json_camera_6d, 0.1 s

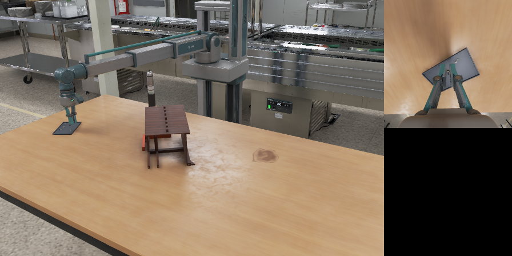R -590 -36 1898, 6 92 38, -55 35 -76, 7. Base. Camera 763, -3 -92 -40
{"arm": {"position": [-0.590, -0.036, 1.898], "rotation": [0.834, 0.165, -0.526, -0.548, 0.346, -0.761], "gripper": 0.007}, "base": [0.000, 0.000, 0.000]}

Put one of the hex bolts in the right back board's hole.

{"arm": {"position": [-0.534, -0.051, 1.857], "rotation": [0.975, 0.152, -0.162, -0.213, 0.426, -0.880], "gripper": 0.006}, "base": [0.000, 0.000, 0.000]}
